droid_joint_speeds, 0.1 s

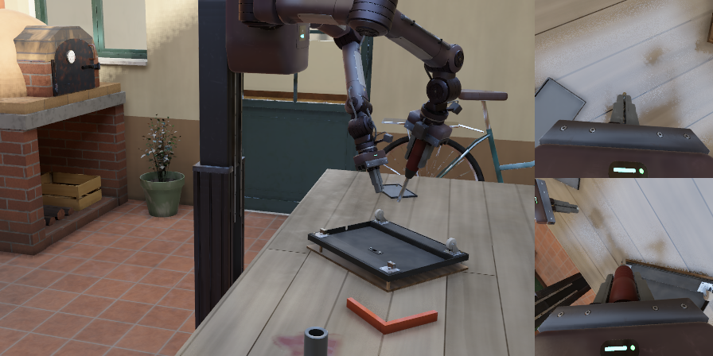R joints 89 23 -113 81 -63 23 92, 464 -61 984, -27 24 -93, 80 -48 -36, 35. L joints 55 64 -122 106 0 -23 -105, 348 233 811, 36 -25 -90, -52 -85 3, 2. Torso joints 877. Base. Camera 518 -1747 1367, -26 93 -26, 96 27 1

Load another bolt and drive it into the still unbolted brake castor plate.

[-0.19, -0.22, 0.08, -0.06, 0.14, 0.09, 0.19, 1.00, -0.37, -0.44, -0.05, -0.10, 0.94, -0.09, -0.48, 1.00, 0.014, 0.000, 0.000, 0.00]
